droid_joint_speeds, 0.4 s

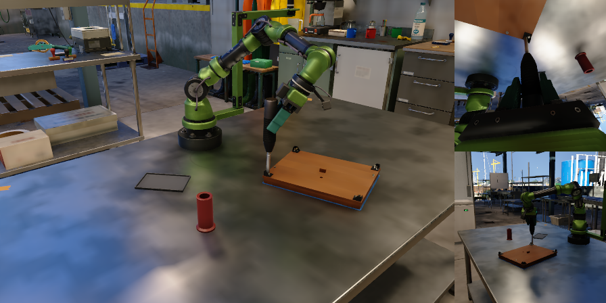R joints -45 48 -63 80 -131 -111 -29, 401 -21 185, -37 -41 -83, 75 -66 -1, 39. Camera 1079 -730 534, -71 57 -40, 63 78 -2

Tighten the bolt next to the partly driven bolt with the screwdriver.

[0.00, 0.00, 0.00, 0.00, 0.00, 0.01, 0.00, 0.68]
